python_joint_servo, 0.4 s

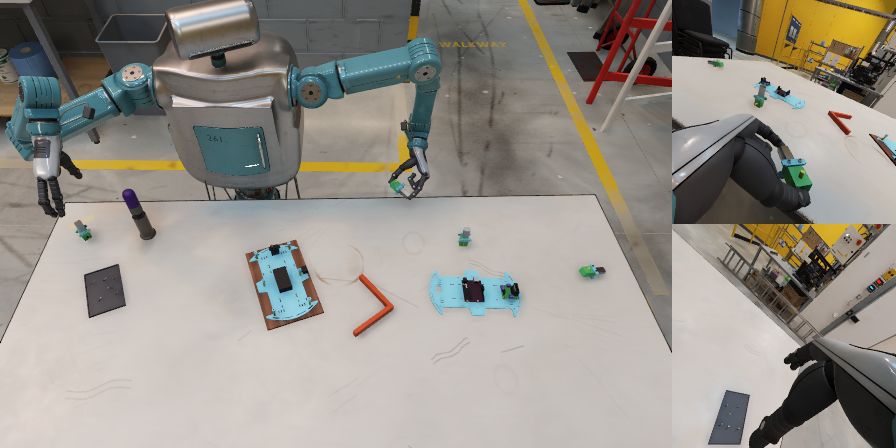R joints 86 52 -30 118 69 -115 45, 487 -292 353, 0 0 -100, 100 0 0, 96, tips 15 -12 123, 21 106 124, 4 106 125. L joints 30 108 -124 104 75 74 75, 167 511 57, 56 -64 -53, -69 -71 13, 44, tips 15 -6 124, 15 -85 126, 6 -45 63. Torso joints 230. Base. Camera 1221 348 1148, -64 -3 -77, -3 100 -1
right.servo_j([1.508, 0.904, -0.525, 2.053, 1.202, -2.010, 0.783])
right.gripper.move(0.096)
right.move_thumb(0.015, -0.012, 0.123)
right.move_index(0.021, 0.106, 0.124)
right.move_middle(0.004, 0.106, 0.125)
left.servo_j([0.520, 1.880, -2.162, 1.818, 1.307, 1.290, 1.312])
left.gripper.move(0.044)
left.move_thumb(0.015, -0.006, 0.124)
left.move_index(0.015, -0.085, 0.126)
left.move_middle(0.006, -0.045, 0.063)
torso.move(0.230)
base.move(0.000, 0.000, 0.000)

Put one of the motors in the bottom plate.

right.servo_j([1.511, 0.899, -0.528, 2.054, 1.200, -2.013, 0.786])
left.servo_j([0.520, 1.877, -2.161, 1.811, 1.305, 1.290, 1.319])
left.gripper.move(0.029)
left.move_thumb(0.015, -0.022, 0.124)
left.move_index(0.016, -0.070, 0.125)
base.move(0.012, -0.068, 0.041)
